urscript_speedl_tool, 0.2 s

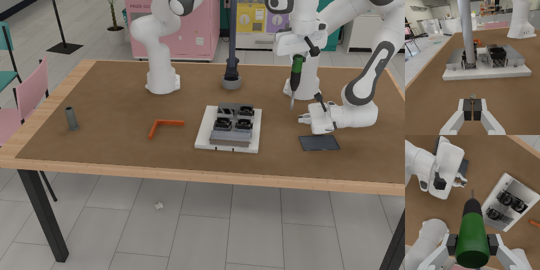R 334 582 1261, 0 100 -2, -95 0 -32, 37. L 376 838 1255, -98 12 14, 15 9 98, 2. Camera 939, -2 59 81, 100 3 0

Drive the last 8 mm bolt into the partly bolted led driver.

speedl(in_tool([0.000, 0.000, 0.000, 0.00, 0.00, 0.00]), a=5) # right
rq_move(255) # right
speedl(in_tool([0.017, 0.011, 0.069, 0.05, 0.36, -0.28]), a=5) # left
rq_move(242) # left
